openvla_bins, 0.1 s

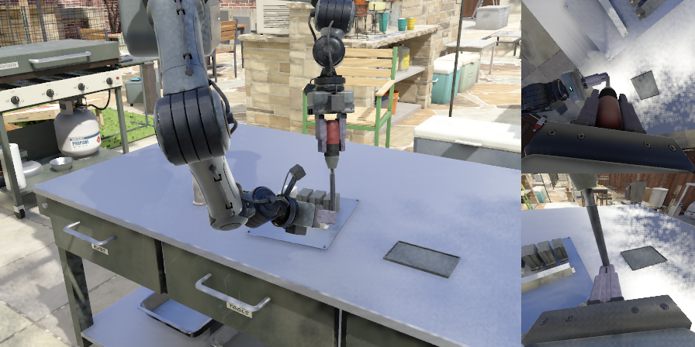R 157 99 1115, 78 15 61, 60 7 -79, 2. L 160 -61 1106, 4 99 11, 97 -7 22, 34. Base. Camera 601, -3 -93 -36

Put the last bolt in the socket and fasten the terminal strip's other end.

128 128 128 128 128 128 45 128 128 128 128 128 128 27 128 128 128
